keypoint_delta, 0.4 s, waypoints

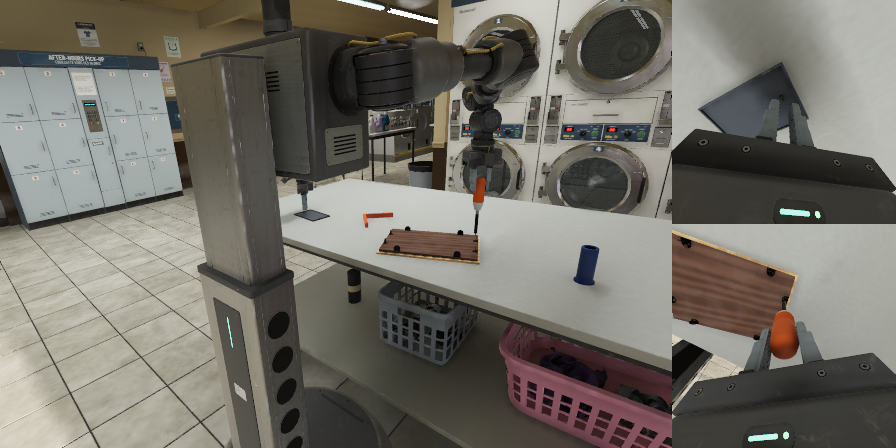R 452 286 1136, 0 100 1, 99 0 16, 34. L -168 457 1604, 0 100 0, 0 0 100, 15. Base. Camera 492, -2 32 95, 100 5 0

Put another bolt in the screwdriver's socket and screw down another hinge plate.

R500499500509500501490500498 L502500502483501494518501503 B500500500
